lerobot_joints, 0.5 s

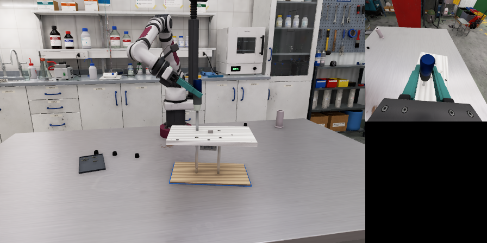R joints 24 29 90 19 104 24, 418 24 293, 10 82 -57, 99 -12 0, 30. Camera 1274 -168 449, -95 15 -28, 16 99 -1
{"j1.pos": 24.0, "j2.pos": 28.7, "j3.pos": 90.0, "j4.pos": 19.2, "j5.pos": 104.5, "j6.pos": 24.4, "grip.pos": 37}

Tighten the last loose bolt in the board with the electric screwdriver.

{"j1.pos": 23.9, "j2.pos": 28.7, "j3.pos": 90.4, "j4.pos": 19.4, "j5.pos": 103.7, "j6.pos": 24.3, "grip.pos": 0}
